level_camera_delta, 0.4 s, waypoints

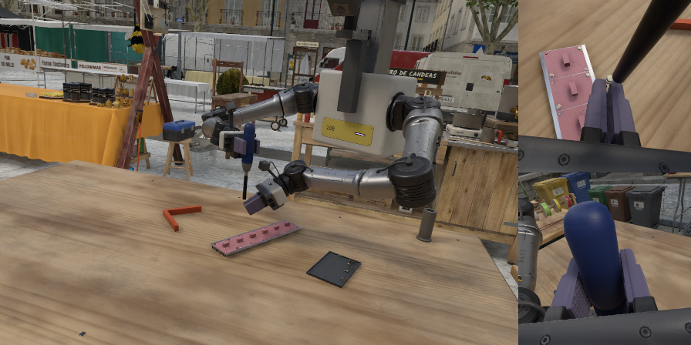R -8 218 990, 49 -2 -87, -87 0 -49, 31. L 7 400 997, -79 54 -28, -33 -1 94, 3. Base. Camera 501, 2 28 96, 100 -9 0

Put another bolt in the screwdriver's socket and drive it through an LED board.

R500509499500500500469 L498501499497500509503 B500500500
